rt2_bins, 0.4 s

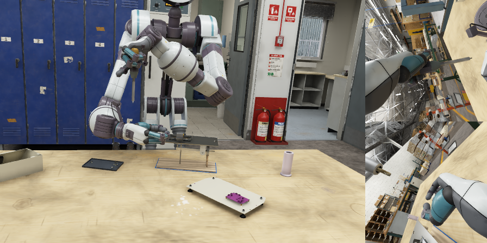R 778 -117 189, -16 99 -2, 98 15 -14, 2, tips 24 42 133, 27 75 135, 8 54 93. L 796 -220 434, 85 33 -41, -40 91 -9, 0, tips 84 -118 98, 31 -50 98, 8 -46 75. Base. Camera 1966 -312 532, -95 20 -24, 19 98 6

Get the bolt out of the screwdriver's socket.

0 128 128 128 128 128 128 249 128 128 128 128 128 128 128 128 128 128 128 128 128 128 128 255 128 128 128 128 128 128 128 128 128 128 128 128
